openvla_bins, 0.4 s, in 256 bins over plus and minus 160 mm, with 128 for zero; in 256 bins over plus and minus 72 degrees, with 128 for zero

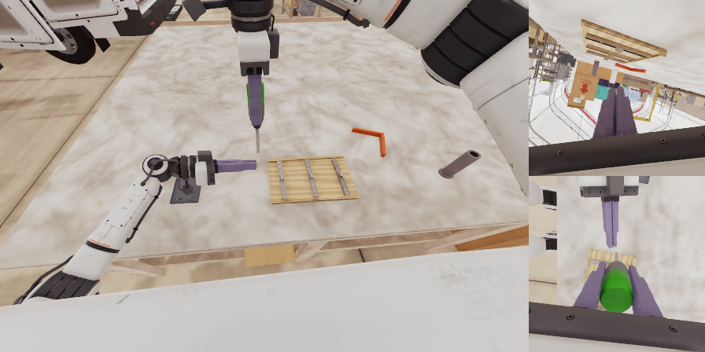R -21 -150 423, 0 57 82, -9 -82 56, 37. L -38 -35 554, 94 -6 33, -32 -50 81, 2. Base. Camera 555, 0 -57 -82

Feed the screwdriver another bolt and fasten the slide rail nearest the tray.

128 128 128 128 128 128 54 125 120 135 165 128 121 0 128 128 128
